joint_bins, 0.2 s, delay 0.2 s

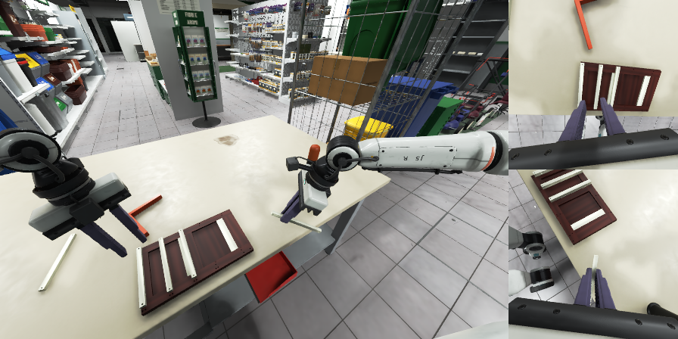R joints 105 63 -115 117 -85 56 -13, 438 -205 97, 16 31 -94, 90 -43 1, 8. L joints 111 49 -113 103 -67 76 78, 436 199 146, -9 -18 -98, 49 -86 11, 34. Torso joints 311. Base. Head -16 38. Camera 153 -23 533, 76 -22 -61, -27 -96 0

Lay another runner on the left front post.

124 128 130 131 125 116 157 0 123 121 135 121 134 129 108 67 128 128 128 128 128 128
